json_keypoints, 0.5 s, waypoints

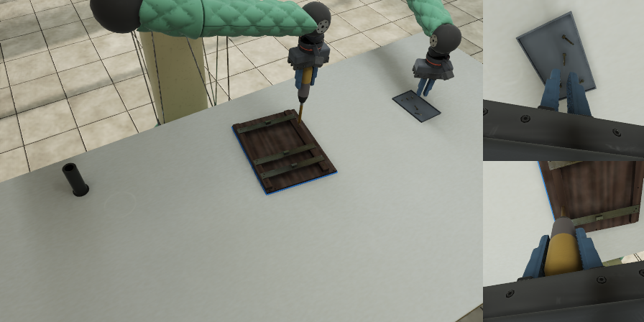R 673 158 211, 0 -1 -100, -13 -99 1, 35. L 779 600 75, 1 0 -100, -57 -82 0, 11. Base. Camera 1433 -460 966, -58 30 -76, 47 88 -1
{"right": {"points": [673.5, 158.6, 331.3, 677.0, 185.0, 211.1, 669.9, 130.6, 211.5]}, "left": {"points": [778.6, 600.1, 195.1, 770.5, 586.7, 75.1, 788.5, 612.4, 75.1]}, "base": [0.0, 0.0, 0.000]}

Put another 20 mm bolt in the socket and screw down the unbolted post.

{"right": {"points": [672.2, 158.6, 328.1, 675.1, 179.8, 207.9, 669.4, 135.6, 208.2]}, "left": {"points": [778.6, 600.0, 195.1, 770.6, 586.6, 75.1, 788.5, 612.3, 75.1]}}
